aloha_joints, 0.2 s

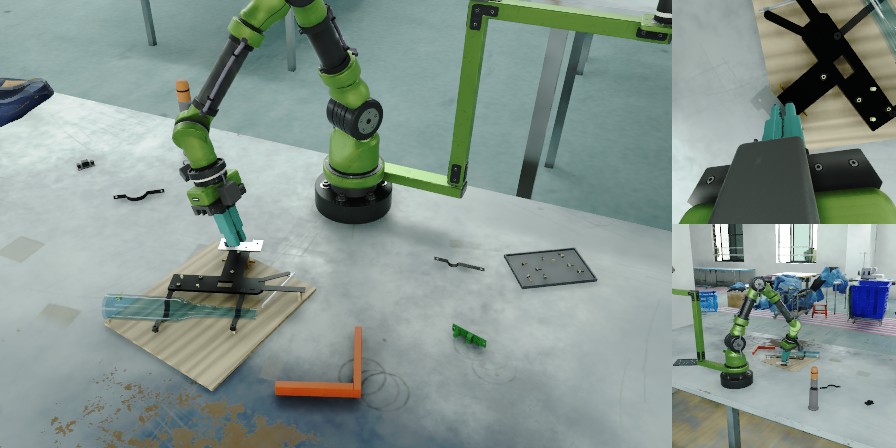R joints 28 20 -10 125 13 57 -154, 281 -126 59, 6 34 -94, 98 -18 0, 6. Camera 1054 430 787, -73 -33 -60, -41 91 0
[0.488, 0.346, -0.175, 2.177, 0.235, 0.999, -2.689, 0.07]

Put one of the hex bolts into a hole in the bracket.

[0.490, 0.352, -0.174, 2.178, 0.241, 0.992, -2.692, 0.00]
